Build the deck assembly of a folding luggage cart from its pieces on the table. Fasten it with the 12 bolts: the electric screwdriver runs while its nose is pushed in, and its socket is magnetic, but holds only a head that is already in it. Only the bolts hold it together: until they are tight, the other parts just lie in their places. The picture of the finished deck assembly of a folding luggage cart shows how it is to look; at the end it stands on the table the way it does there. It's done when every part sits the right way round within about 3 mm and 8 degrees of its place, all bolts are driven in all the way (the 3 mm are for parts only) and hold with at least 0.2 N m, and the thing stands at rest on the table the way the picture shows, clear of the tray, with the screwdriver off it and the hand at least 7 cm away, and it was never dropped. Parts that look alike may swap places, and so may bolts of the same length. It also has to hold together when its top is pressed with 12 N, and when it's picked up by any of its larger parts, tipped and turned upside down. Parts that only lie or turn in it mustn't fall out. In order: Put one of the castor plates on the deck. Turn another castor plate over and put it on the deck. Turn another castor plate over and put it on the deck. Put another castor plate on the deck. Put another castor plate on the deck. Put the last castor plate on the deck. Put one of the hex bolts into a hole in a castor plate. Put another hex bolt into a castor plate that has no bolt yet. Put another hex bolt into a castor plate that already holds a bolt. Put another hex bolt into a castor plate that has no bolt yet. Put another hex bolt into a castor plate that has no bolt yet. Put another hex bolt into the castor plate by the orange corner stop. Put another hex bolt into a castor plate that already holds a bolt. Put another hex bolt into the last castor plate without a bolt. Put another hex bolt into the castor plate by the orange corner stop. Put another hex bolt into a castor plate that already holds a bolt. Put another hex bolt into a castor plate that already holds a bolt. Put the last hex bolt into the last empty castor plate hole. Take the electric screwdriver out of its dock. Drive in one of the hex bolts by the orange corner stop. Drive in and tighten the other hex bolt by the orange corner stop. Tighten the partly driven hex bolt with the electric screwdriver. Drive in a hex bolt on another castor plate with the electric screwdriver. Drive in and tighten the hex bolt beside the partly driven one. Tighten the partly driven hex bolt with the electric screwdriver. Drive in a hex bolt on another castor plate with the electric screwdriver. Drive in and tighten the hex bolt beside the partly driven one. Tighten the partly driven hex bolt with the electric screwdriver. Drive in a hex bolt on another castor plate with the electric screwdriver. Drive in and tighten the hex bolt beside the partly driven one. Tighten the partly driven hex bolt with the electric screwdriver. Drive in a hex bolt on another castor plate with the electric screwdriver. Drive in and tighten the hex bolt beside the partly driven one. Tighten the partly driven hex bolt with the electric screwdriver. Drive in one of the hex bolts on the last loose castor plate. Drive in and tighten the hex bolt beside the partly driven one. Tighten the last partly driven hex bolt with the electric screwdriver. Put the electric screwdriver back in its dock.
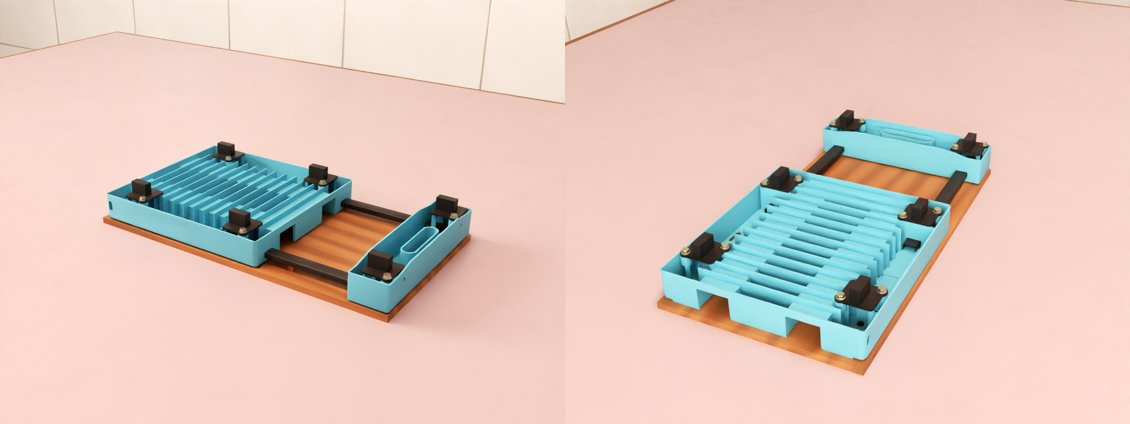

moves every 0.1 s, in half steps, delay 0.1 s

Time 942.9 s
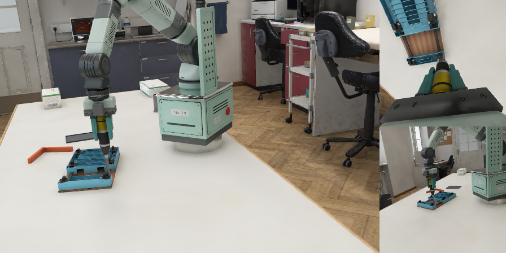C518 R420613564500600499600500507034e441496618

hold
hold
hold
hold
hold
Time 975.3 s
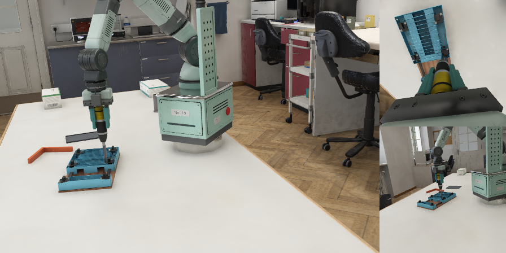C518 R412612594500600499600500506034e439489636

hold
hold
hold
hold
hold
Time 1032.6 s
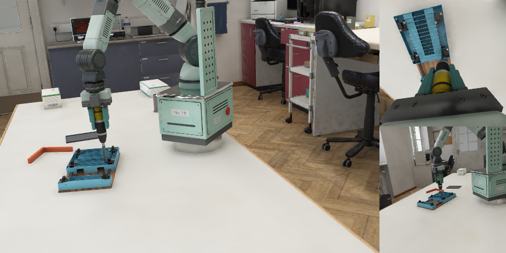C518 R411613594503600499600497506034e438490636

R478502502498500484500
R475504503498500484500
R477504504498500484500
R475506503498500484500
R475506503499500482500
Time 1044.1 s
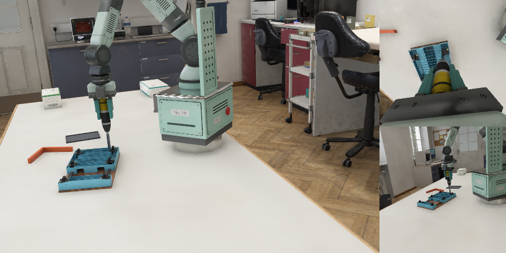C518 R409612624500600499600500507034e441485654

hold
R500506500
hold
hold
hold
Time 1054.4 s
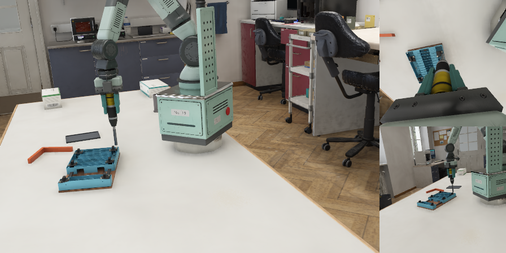C518 R415608626500600499600500507034e447481657

hold
hold
hold
hold
hold
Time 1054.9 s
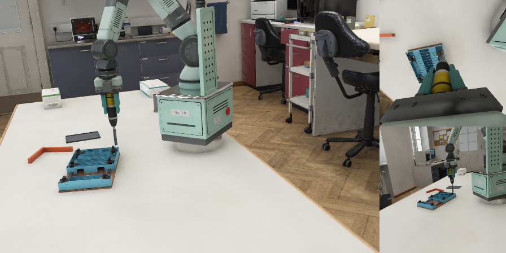C518 R415608626500600499600500507034e447481657

hold
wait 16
R503498499502500501500
R506500496503500503500
R512502492510500508500
R518504488514500512500
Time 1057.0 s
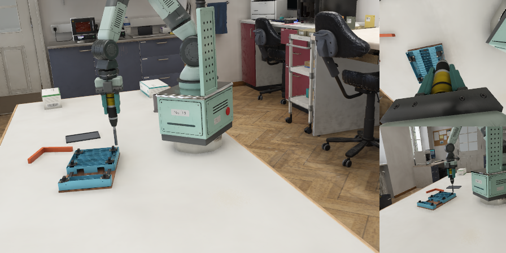C518 R416608626499600500600501507034e448481656

R521506485519500516500
R519508484518500518500
R514506486516500515500
R510506491513500512500
R505506498508500507500
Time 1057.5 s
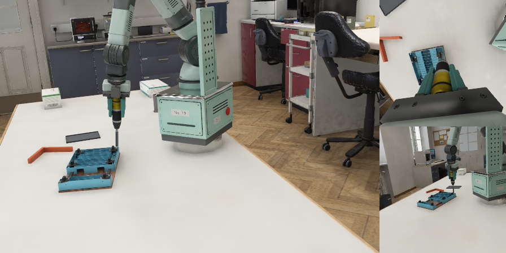C518 R420610622486598515599513508034e453479638

R502504501
hold
hold
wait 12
R497500501
R497502501
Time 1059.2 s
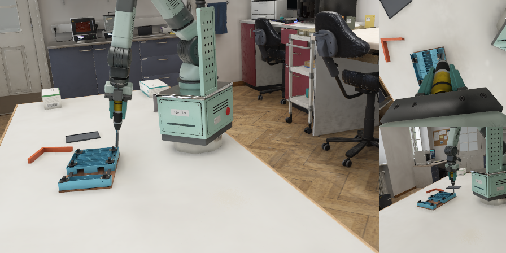C518 R421612622483597518598516508034e454480634

hold
R500502500
hold
R500502500
hold
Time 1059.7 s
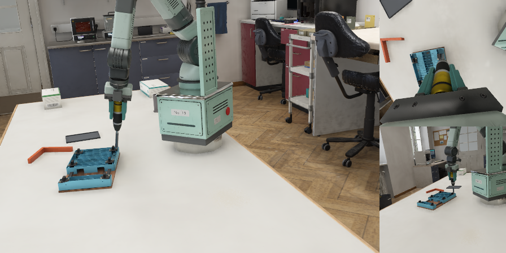C518 R420612622483597518598516508034e453480634

R499502502
hold
hold
hold
hold
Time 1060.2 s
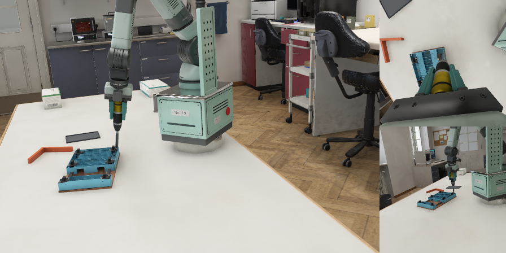C518 R421613622483597518598516508034e453480634

hold
hold
hold
hold
hold
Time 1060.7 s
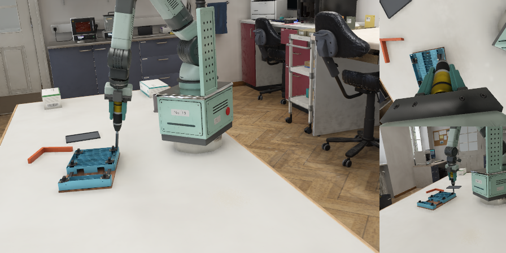C518 R420613622483597518598516508034e453481633

hold
R498500499
R499500497502500501500
R500502500
R499504502
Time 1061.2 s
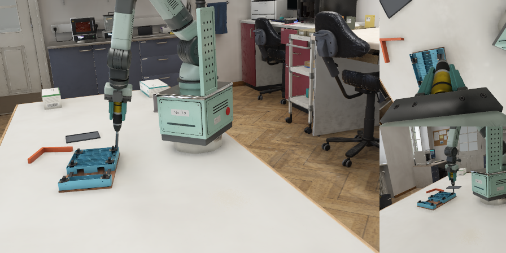C518 R420613622483597519598516508034e453481633

R499504502500500500500
hold
hold
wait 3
R499500502
hold
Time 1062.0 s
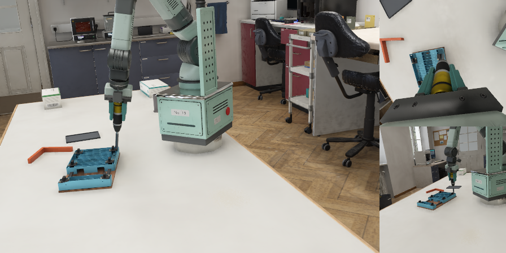C518 R420613622483597519598516509034e453481633

R500500500
R500500500
hold
hold
hold
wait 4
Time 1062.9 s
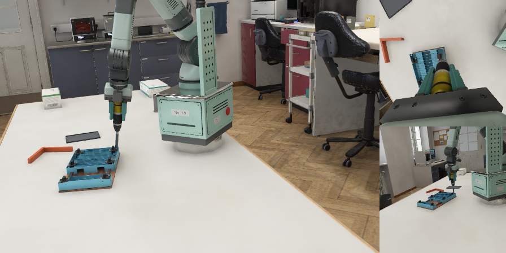C518 R420613622483597519598516508034e453481633

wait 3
R497500503
R495498507497500497500
R491498511494502493500
R487498516490502492500
R484498519489500489500
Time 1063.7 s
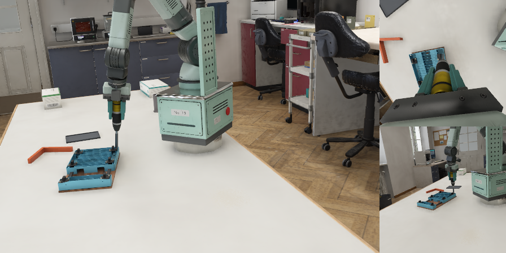C518 R419613623486598515599513507034e452481636

R484498519487500488500
R482500518487500488500
R484500519487500488500
R487500516489500489500
R492502510494500493500
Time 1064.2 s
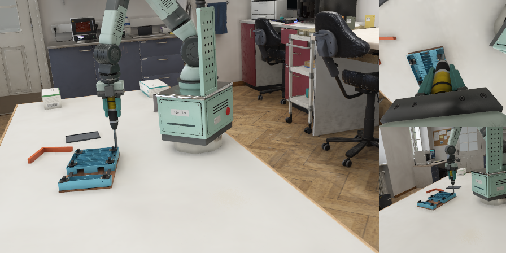C518 R415612628498600502600502506034e446482653

R496504505497500497500
R499506502
R500508500
hold
hold
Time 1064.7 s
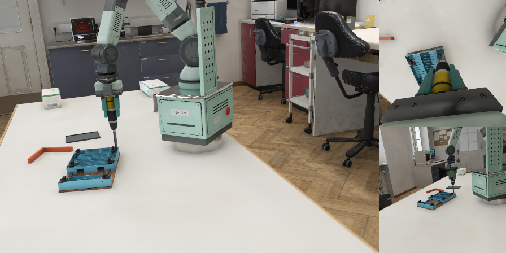C518 R414612629500600499600500506034e444483658

hold
hold
hold
hold
hold
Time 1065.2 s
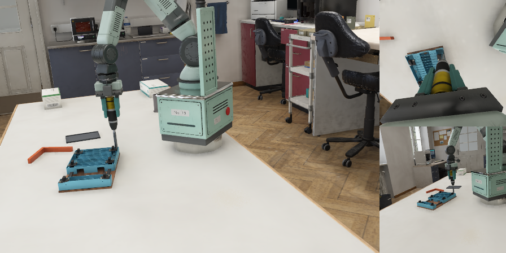C518 R414612629500600499600500506034e444483658

R500506500
hold
hold
hold
hold
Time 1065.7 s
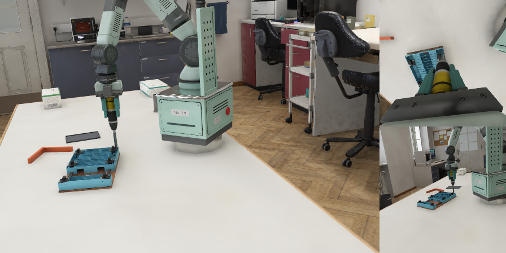C518 R414613629501600499600500506034e443483658

hold
hold
hold
R500506500
hold
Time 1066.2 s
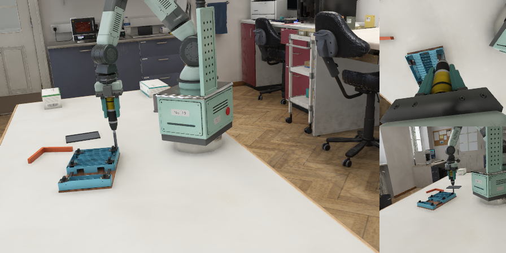C518 R414613629501600499600500506034e443483658

hold
hold
hold
hold
hold
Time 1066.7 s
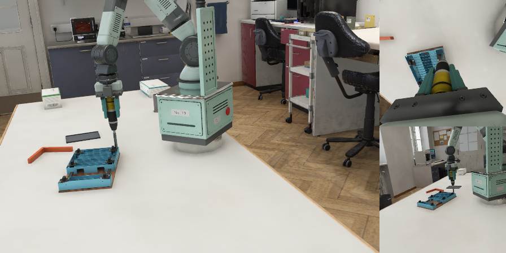C518 R414613629500600499600500506034e443484658

hold
R500506500
hold
hold
hold
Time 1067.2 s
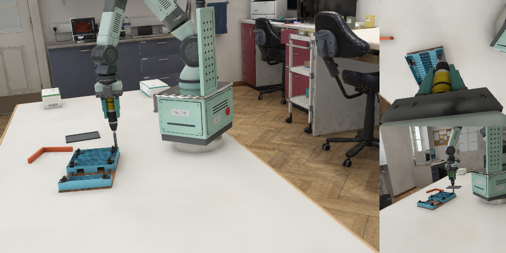C518 R414613629500600499600500506034e443484658

hold
hold
hold
hold
R500506500
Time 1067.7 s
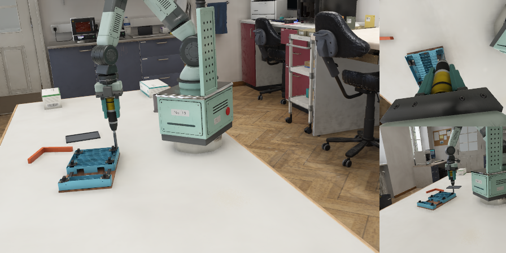C518 R414613629500600499600500506034e443484658

hold
hold
hold
hold
hold
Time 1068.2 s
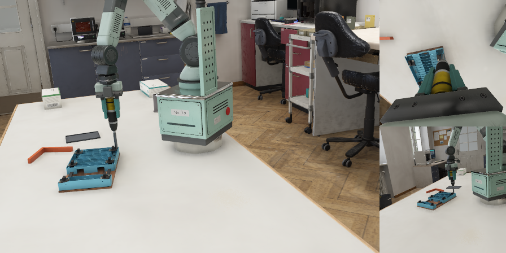C518 R414613629501600499600500506034e443484658

hold
hold
hold
hold
R500504500
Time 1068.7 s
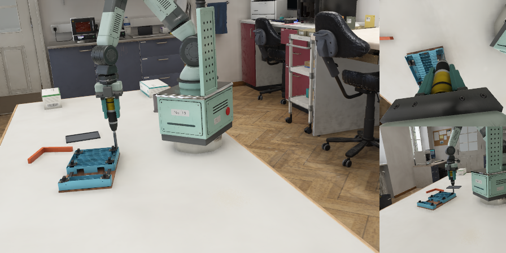C518 R414613629501600499600500506034e443484658

R500502500
R500498500
R500498500
R500498500
hold
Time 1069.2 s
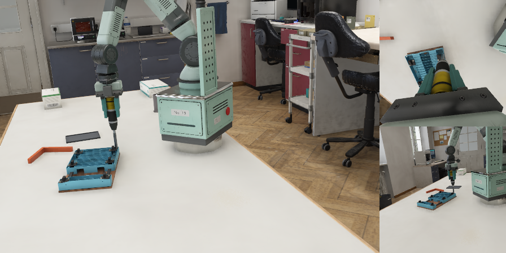C518 R414613629500600499600500506034e443483658

hold
hold
hold
hold
hold
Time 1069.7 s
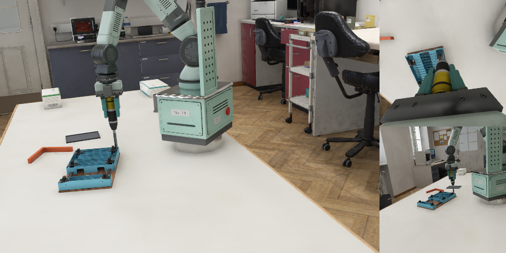C518 R414613629500600499600500506034e444483658

hold
hold
hold
hold
hold
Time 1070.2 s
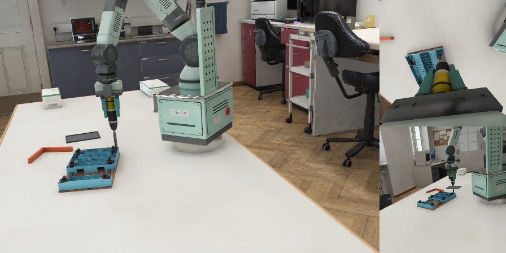C518 R414613629500600499600500506034e444483658

hold
hold
hold
hold
hold
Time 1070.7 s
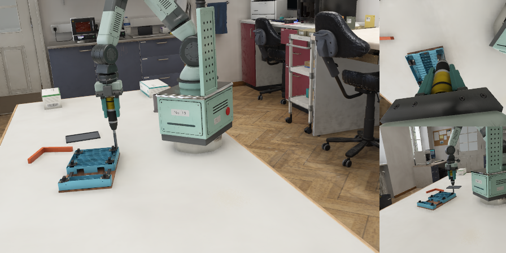C518 R414613629500600499600500506034e444483658

hold
hold
hold
hold
hold
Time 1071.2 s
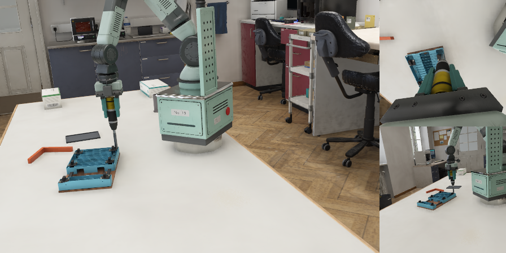C518 R414613629500600499600500506034e444483658

hold
hold
hold
hold
hold
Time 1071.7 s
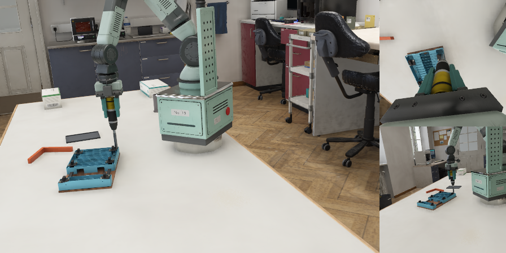C518 R414613629500600499600500506034e444483658

hold
hold
hold
hold
hold
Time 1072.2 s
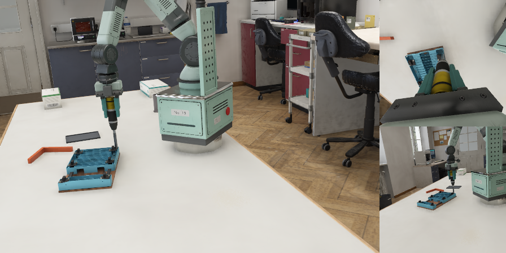C518 R414613629500600499600500506034e444483658

hold
hold
hold
hold
hold
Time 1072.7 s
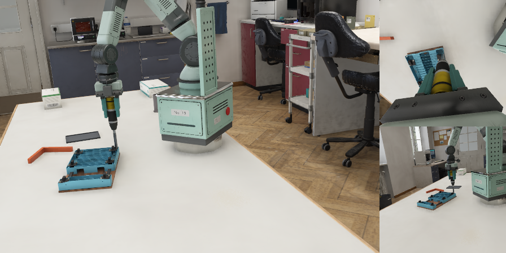C518 R414613629500600499600500506034e444483658

hold
hold
hold
hold
hold
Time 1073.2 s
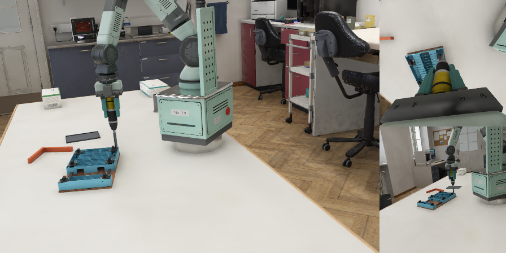C518 R414613629500600499600500506034e444483658

hold
hold
hold
hold
hold
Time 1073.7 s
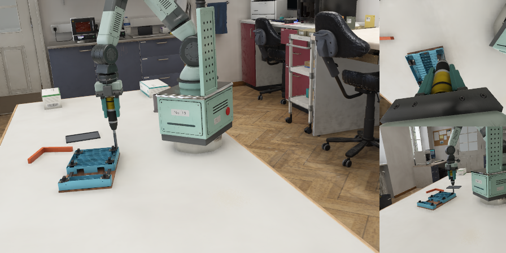C518 R414613629500600499600500506034e444483658

hold
hold
R501502498502500501500
R500502494504500501500
R501502487508500501500
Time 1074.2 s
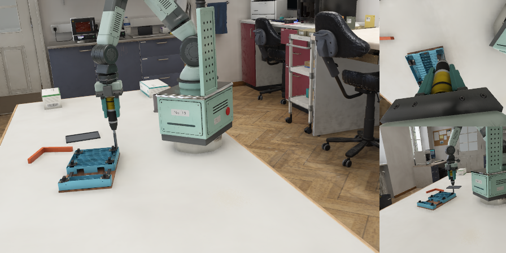C518 R414613629500600500600500506034e444483657

R501502481514500502500
R503504477518498503500
R503504477518500503500
R501504477519500501500
R501506477517500500500
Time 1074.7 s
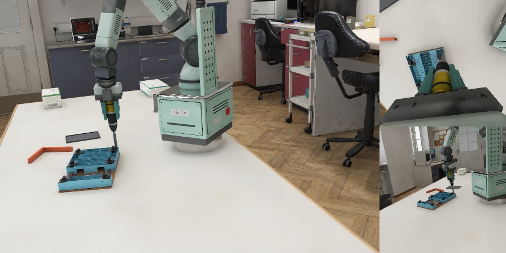C518 R415613624499599516600500506034e444484645

R503506477519500501500
R503508477518498503500
R503508477518498503500
R503508477517500500500
R501510477519500501500
